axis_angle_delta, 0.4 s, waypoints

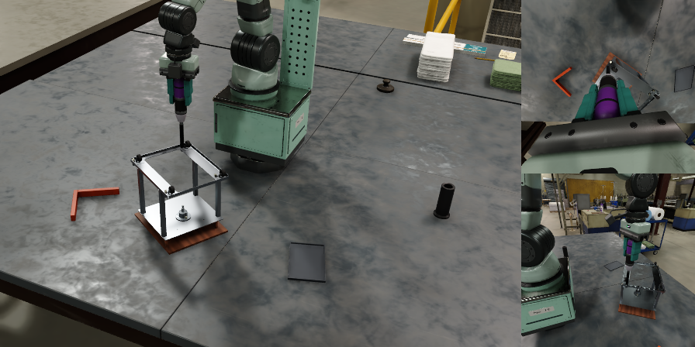R 329 -108 332, -1 0 -100, -21 98 0, 33. Camera 1627 648 1026, -79 -31 -53, -39 92 4

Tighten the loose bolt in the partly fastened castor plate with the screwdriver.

position: 0.0 0.0 1.3; rotation: -0.33 -0.94 0.00 0.3; gripper: 0.0
